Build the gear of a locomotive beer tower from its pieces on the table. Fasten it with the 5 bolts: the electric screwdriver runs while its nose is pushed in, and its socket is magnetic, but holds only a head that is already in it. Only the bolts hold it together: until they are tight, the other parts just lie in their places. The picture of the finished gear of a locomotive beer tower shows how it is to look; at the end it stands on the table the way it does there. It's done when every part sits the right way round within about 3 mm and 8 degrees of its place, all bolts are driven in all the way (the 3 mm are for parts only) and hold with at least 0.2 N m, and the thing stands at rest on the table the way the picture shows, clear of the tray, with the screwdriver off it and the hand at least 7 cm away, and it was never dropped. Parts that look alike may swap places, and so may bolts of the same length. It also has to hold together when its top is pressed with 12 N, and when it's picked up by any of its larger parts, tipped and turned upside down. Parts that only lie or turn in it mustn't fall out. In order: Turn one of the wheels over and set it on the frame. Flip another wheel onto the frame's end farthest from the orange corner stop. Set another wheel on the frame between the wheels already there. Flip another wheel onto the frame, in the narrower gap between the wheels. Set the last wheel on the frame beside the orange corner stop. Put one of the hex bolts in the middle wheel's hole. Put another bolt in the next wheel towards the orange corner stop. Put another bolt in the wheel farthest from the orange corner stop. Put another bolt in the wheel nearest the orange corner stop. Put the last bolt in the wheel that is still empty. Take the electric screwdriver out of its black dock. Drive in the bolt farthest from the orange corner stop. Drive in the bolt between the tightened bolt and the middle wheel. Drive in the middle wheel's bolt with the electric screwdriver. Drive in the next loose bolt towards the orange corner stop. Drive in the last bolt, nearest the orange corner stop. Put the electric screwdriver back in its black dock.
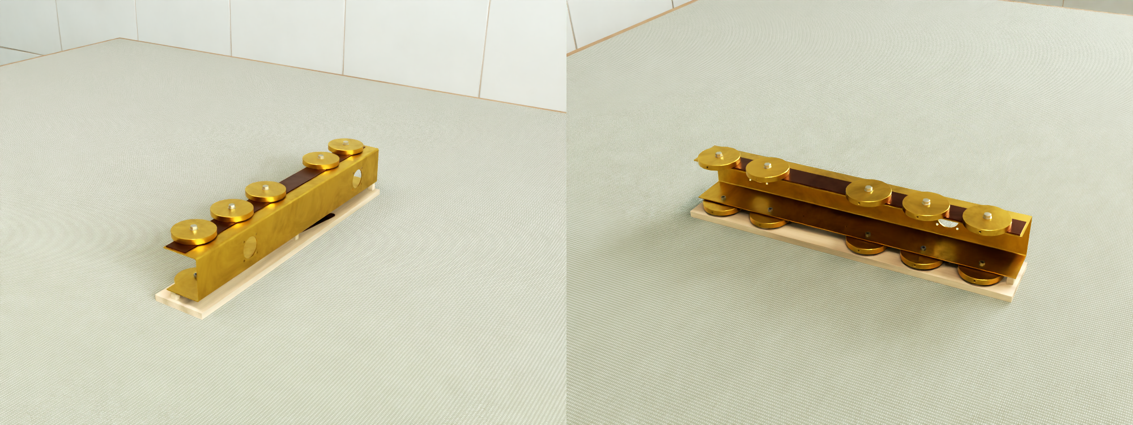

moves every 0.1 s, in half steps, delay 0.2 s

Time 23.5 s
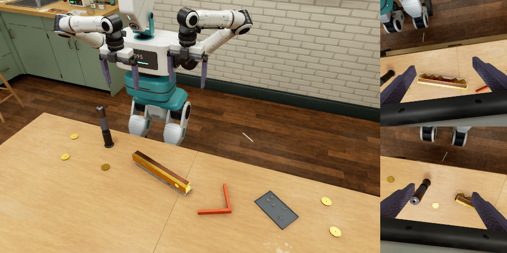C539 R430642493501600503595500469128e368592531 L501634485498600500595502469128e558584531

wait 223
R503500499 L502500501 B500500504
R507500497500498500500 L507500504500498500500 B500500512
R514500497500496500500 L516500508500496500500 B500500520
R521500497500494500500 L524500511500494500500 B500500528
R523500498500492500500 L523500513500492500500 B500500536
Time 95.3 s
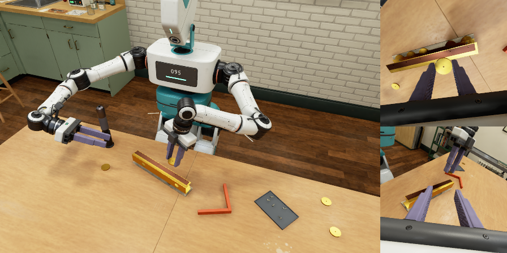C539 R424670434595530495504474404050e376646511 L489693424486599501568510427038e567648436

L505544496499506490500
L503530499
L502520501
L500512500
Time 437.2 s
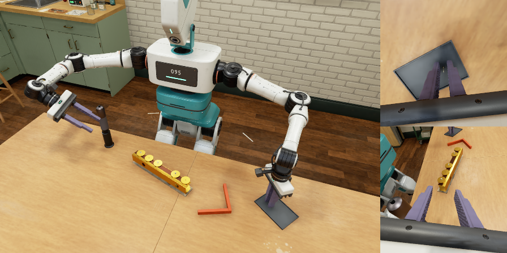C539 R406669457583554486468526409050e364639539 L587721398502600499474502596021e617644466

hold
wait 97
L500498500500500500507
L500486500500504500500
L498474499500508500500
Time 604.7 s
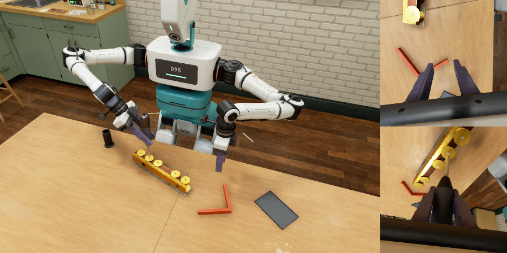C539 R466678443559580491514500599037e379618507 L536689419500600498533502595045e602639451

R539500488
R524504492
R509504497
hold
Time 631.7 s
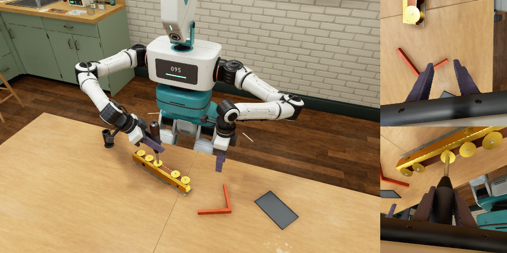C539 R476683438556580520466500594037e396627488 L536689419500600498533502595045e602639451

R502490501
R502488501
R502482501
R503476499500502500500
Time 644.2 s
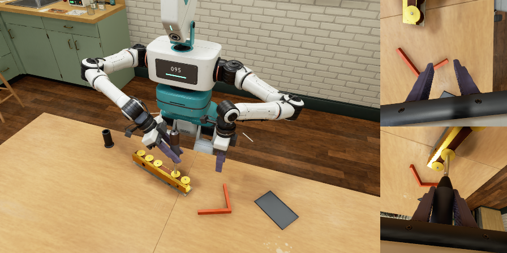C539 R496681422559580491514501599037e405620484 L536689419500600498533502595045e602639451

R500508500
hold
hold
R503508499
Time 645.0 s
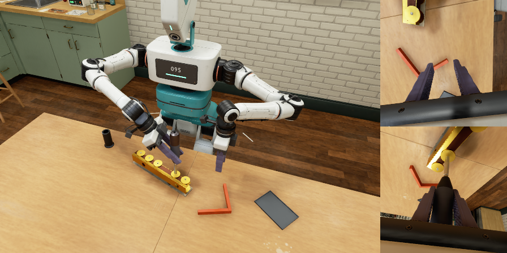C539 R496682422559580491514501599037e405621484 L536689419500600498533502595045e602639451

hold
R500508500
hold
hold
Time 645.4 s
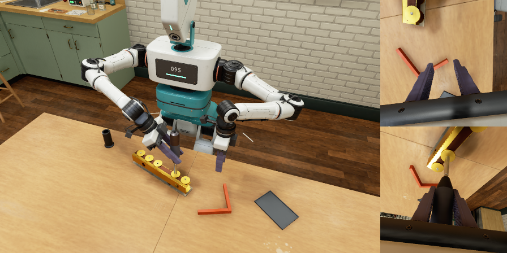C539 R496682422559580491514501599037e405621484 L536689419500600498533502595045e602639451

hold
hold
hold
hold
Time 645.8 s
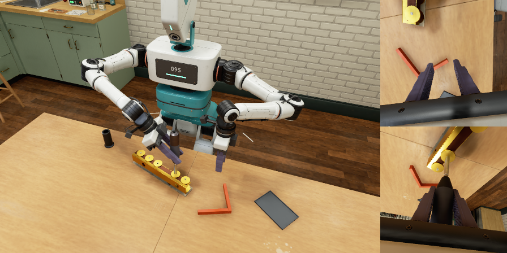C539 R496682422559580491514501599037e405621484 L536689419500600498533502595045e602639451

hold
R501508498
hold
hold
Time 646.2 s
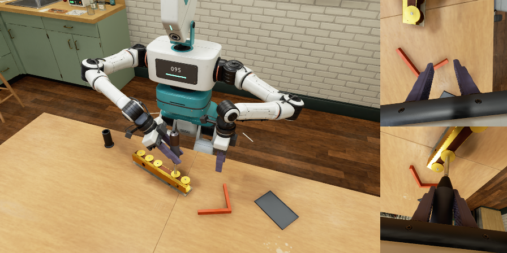C539 R496682422559580491514501599037e405621484 L536689419500600498533502595045e602639451

hold
hold
R500508500
hold
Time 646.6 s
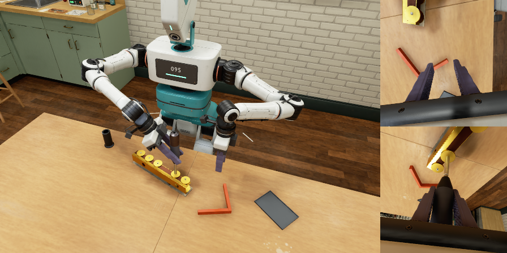C539 R496682422559580491514500599037e405621484 L536689419500600498533502595045e602639451

hold
hold
hold
hold
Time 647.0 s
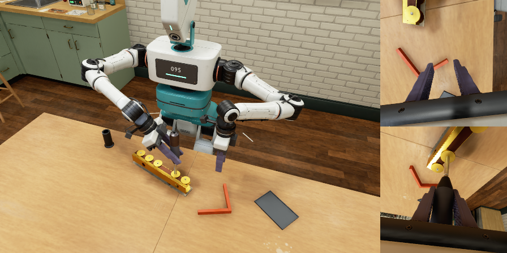C539 R496682422559580491514501599037e405621484 L536689419500600498533502595045e602639451

R500508500
hold
hold
R502508501
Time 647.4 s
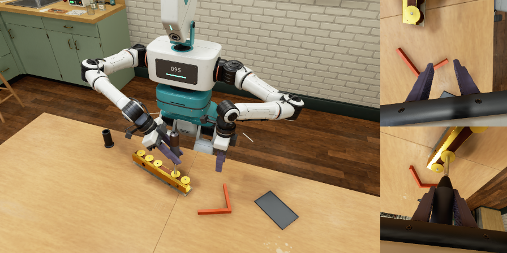C539 R496682422559580491514501599037e405621484 L536689419500600498533502595045e602639451

hold
hold
hold
R500508500
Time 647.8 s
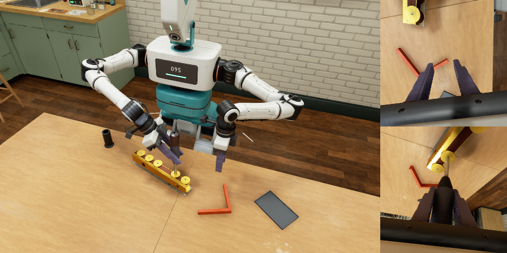C539 R496683422559580491514501599037e405621484 L536689419500600498533502595045e602639451

hold
hold
R500508500
R500510500
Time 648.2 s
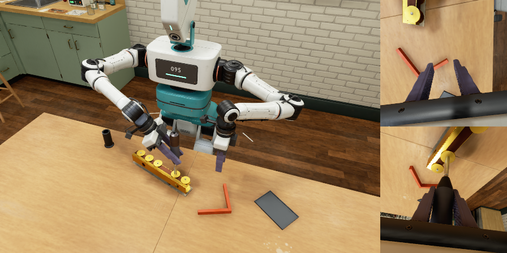C539 R496683422559580491514501599037e405621484 L536689419500600498533502595045e602639451

hold
hold
hold
R502510501
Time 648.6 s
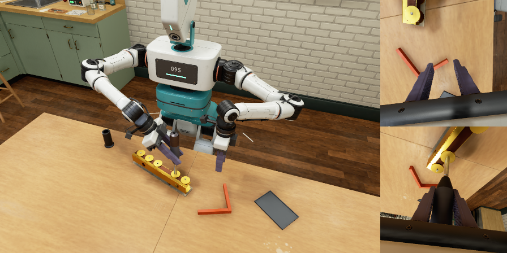C539 R496683422559580491514501599037e405621484 L536689419500600498533502595045e602639451

hold
hold
hold
hold
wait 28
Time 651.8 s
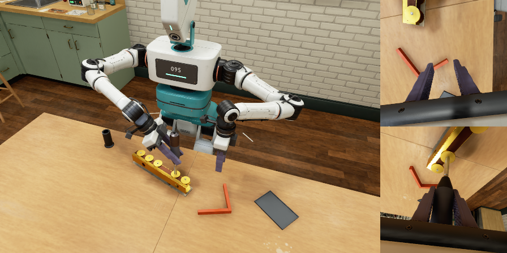C539 R496683422559580491514501599037e405621484 L536689419500600498533502595045e602639451

hold
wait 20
R500506500
R500498500
R501492498
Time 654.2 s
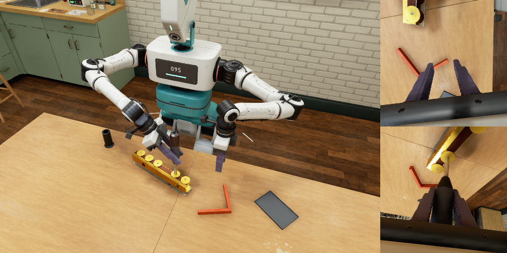C539 R496683422559580491514501599037e405621484 L536689419500600498533502595045e602639451

R501490498
R500486500
R502478501
R508474498
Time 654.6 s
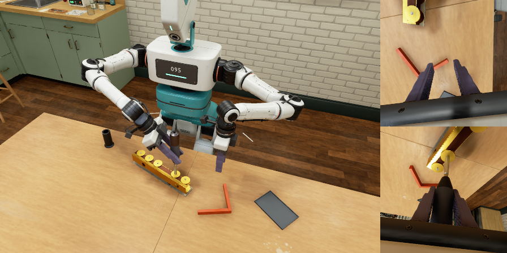C539 R496681422559580491514500599037e405621484 L536689419500600498533502595045e602639451

R519480493
R535486487
R546492485
R542498487
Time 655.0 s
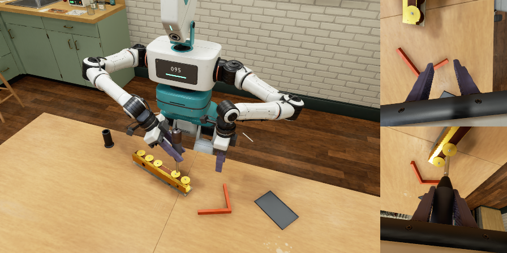C539 R500677420559580491514501599037e409619483 L536689419500600498533502595045e602639451

R528504490
R513504494
hold
hold
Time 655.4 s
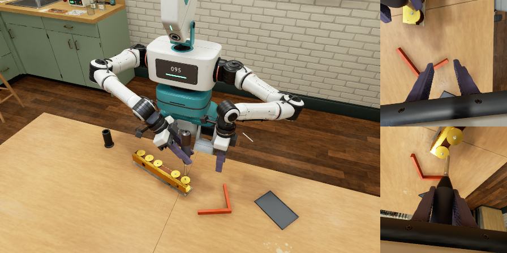C539 R507678418559580491514501599037e416620480 L536689419500600498533502595045e602639451

R499498502
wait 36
R498498499498500499500
R496498495497500498500
R493498496496500495500
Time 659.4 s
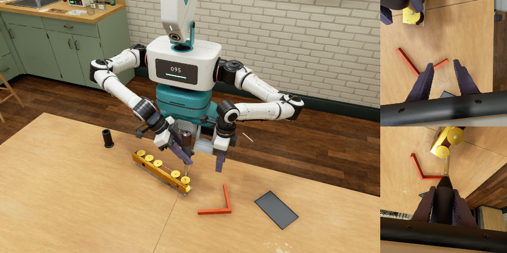C539 R507678418559580491514501599037e415620480 L536689419500600498533502595045e602639451

R493496496494500494500
R493498496493500496500
R493500496495500497500
R495500497496500495500
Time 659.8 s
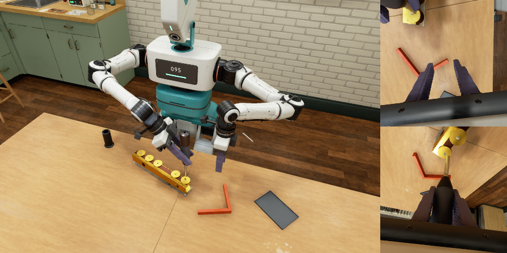C539 R505678417562578488514504599037e412621481 L536689419500600498533502595045e602639451

R494500501496500495500
R496502502
R498502499498500499500
hold
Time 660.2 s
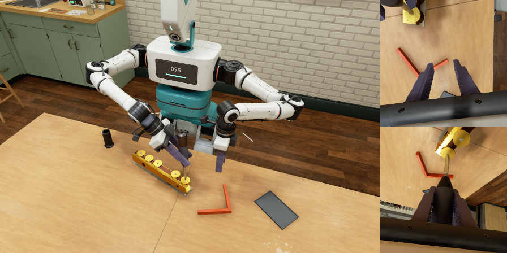C539 R504679416564575485515507599037e409623482 L536689419500600498533502595045e602639451

R499500502
R499500502
hold
hold
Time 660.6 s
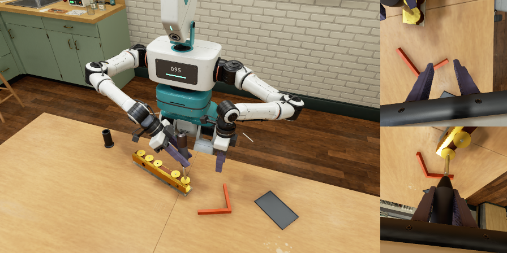C539 R504680416565575485515507599037e409623482 L536689419500600498533502595045e602639451

R500500500
hold
hold
hold
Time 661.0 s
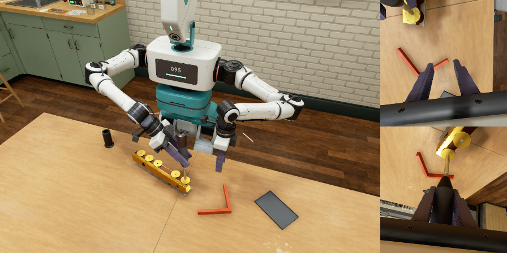C539 R504680416565575485515508599037e409623482 L536689419500600498533502595045e602639451

hold
hold
hold
hold
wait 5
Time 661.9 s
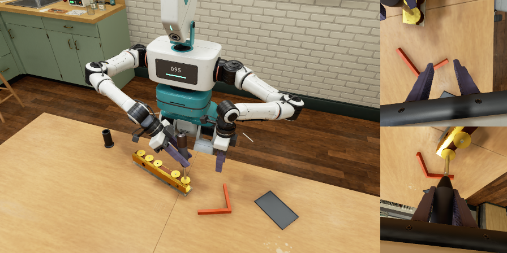C539 R504680416565575485515508599037e409623482 L536689419500600498533502595045e602639451

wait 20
R500498500
R500490500
R499486497502498501500
R502482494502492504500
R505486489504484505500
R507492486506478506500
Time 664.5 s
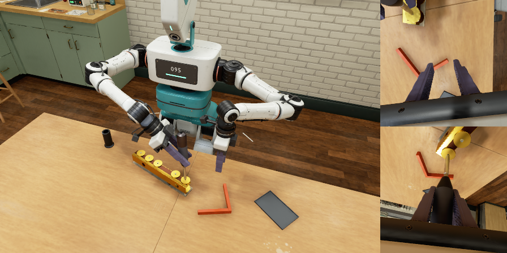C539 R504678416564576486513507599037e411623481 L536689419500600498533502595045e602639451

R506498487507476507500
R506500487504480508500
R503502488504484505500
R503504492502488504500
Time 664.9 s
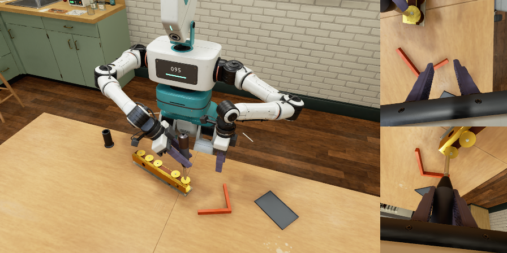C539 R506677413562579501496502600037e426625476 L536689419500600498533502595045e602639451

R502504497501494503500
hold
R498498499500500500500
hold
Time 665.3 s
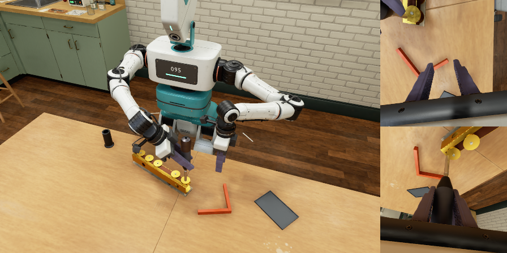C539 R506678411559580507488500599037e433627475 L536689419500600498533502595045e602639451

hold
hold
hold
hold
hold
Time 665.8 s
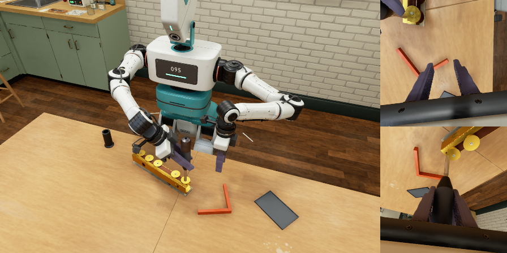C539 R506678411559580507488500599037e433627475 L536689419500600498533502595045e602639451

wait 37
R499498502
R497498505499500497500
R494496508499500494500
R492496512497500493500
R493498514497500493500
R493500514498500492500
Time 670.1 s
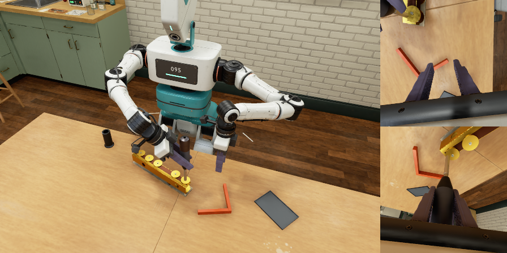C539 R506678413562578506488502599037e428627476 L536689419500600498533502595045e602639451

R491498513498500492500
R493498510497500493500
R494500508499500494500
R495502504
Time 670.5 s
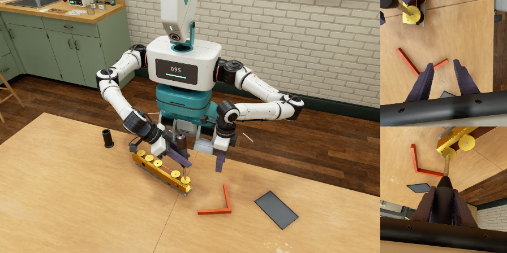C539 R504678416566575504489505599037e419629478 L536689419500600498533502595045e602639451

R497502501
R500502500
hold
R500500500498500499500
